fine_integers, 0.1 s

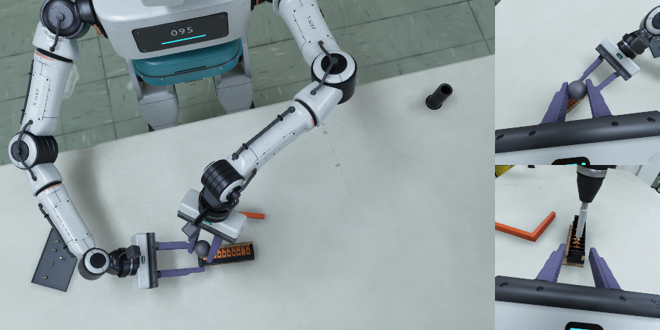R 590 -84 52, 9 86 -50, 99 -10 0, 50. L 597 -60 217, 34 -29 -89, -63 -77 2, 35. Base. Camera 727 7 1278, -27 7 -96, 22 97 1
59019,-8414,5180,-16845,-15122,-9615,4973,59676,-6004,21657,27378,-9699,6368,3535,0,0,0

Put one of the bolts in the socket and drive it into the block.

59231,-6332,4721,-17183,-15378,-9396,4973,59805,-4800,21113,27460,-9695,6381,2587,-16,-3,-1
